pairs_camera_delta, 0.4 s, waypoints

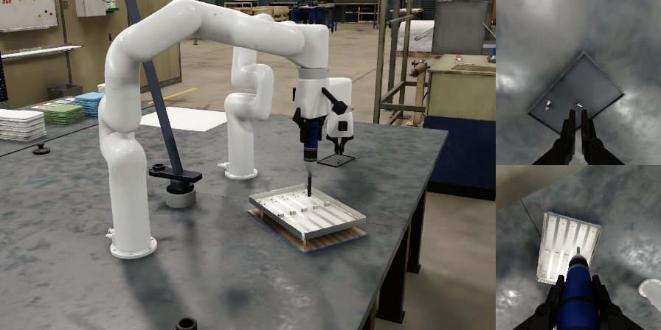R 171 -87 1395, 1 95 31, -74 22 -64, 38. L 372 -70 2107, 1 96 28, 100 -2 4, 8. Camera 1432, -1 -95 -32

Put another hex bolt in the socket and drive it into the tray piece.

R: position x=+23 y=-73 z=+56 rotation rx=+0.3 ry=+24.8 rz=+8.2 grip=-36 | L: position x=+7 y=+6 z=+1 rotation rx=-2.1 ry=-29.2 rz=-9.4 grip=+1
